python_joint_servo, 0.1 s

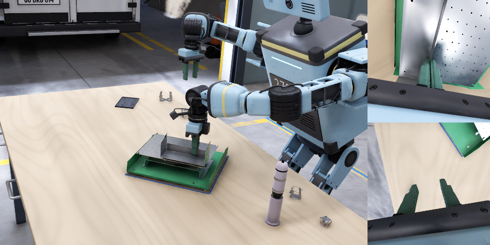R joints 128 74 -90 127 -79 97 -51, 380 -333 1030, -1 1 -100, 96 26 0, 45. L joints 108 9 -97 76 86 -81 21, 531 8 862, -1 1 -100, -72 -69 0, 0. Torso joints 429. Base. Camera 1233 1178 1546, -45 -81 -39, -89 46 6
right.servo_j([2.232, 1.284, -1.579, 2.209, -1.374, 1.697, -0.897])
right.gripper.move(0.045)
left.servo_j([1.886, 0.154, -1.698, 1.319, 1.505, -1.418, 0.370])
left.gripper.move(0.000)
torso.move(0.429)
base.move(0.000, 0.000, 0.000)

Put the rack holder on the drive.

right.servo_j([2.237, 1.284, -1.595, 2.208, -1.378, 1.688, -0.899])
left.servo_j([1.876, 0.151, -1.701, 1.311, 1.498, -1.408, 0.370])
torso.move(0.431)
